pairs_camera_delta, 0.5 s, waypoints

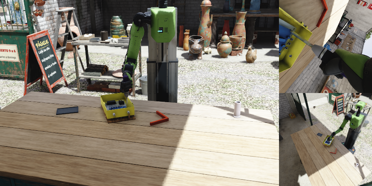R -127 -25 1780, -68 43 -60, 74 37 -56, 0, tips 36 65 102, 20 36 71, 5 35 71, -9 30 66. Base. Camera 1590, -3 -93 -37

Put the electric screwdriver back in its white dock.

position x=+2 y=-7 z=-2 rotation rx=+0.3 ry=+0.1 rz=-0.3 thumb thumb_x=-3 thumb_y=+6 thumb_z=-4 index index_x=+1 index_y=+7 index_z=-17 middle middle_x=+0 middle_y=+8 middle_z=-14 ring ring_x=-1 ring_y=+10 ring_z=-16
